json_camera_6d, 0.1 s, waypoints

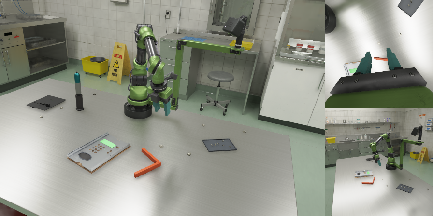R 0 9 1085, 10 75 65, 82 30 -48, 44. Camera 703, 7 -89 -44
{"arm": {"position": [0.000, 0.009, 1.085], "rotation": [0.557, -0.586, 0.589, 0.824, 0.303, -0.478], "gripper": 0.044}}

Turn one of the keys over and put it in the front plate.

{"arm": {"position": [-0.001, 0.063, 1.120], "rotation": [0.630, -0.713, 0.308, 0.704, 0.356, -0.615], "gripper": 0.044}}
